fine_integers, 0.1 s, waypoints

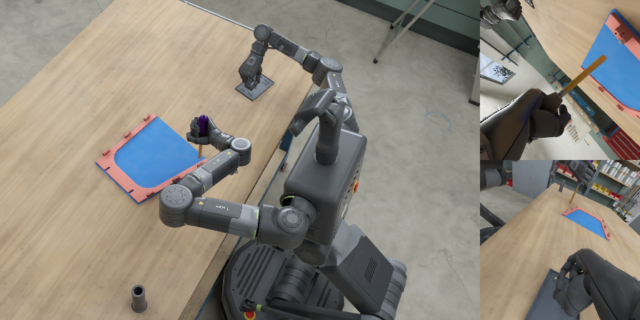R 452 -458 31, -24 9 -97, 21 98 4, 0, tips 18 41 105, 19 54 106, 6 45 63, -10 43 56, -22 42 51. L 519 8 199, 91 40 -10, -38 90 20, 0, tips 35 -62 103, 20 -35 71, 5 -34 71, -9 -29 68, -21 -28 66. Base. Camera -3 1028 1631, 17 -57 -80, -89 -44 12
45156,-45751,3133,-2900,-28724,-1025,0,1820,4109,10462,1912,5386,10629,613,4488,6301,-983,4292,5590,-2160,4165,5104,51925,808,19885,-1784,16825,4675,0,3548,-6220,10327,1966,-3542,7110,546,-3407,7098,-871,-2948,6769,-2068,-2824,6631,0,0,0

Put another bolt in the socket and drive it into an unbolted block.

46542,-37772,5850,-5616,-26594,-2122,33,2016,5464,9555,2215,4001,9685,610,4441,6336,-995,4320,5574,-2103,4144,5122,51898,809,19888,-1776,16845,4623,0,3429,-6469,10192,2091,-4435,5710,455,-4407,5498,-1070,-4241,5070,-2180,-3899,4812,1,-18,-2
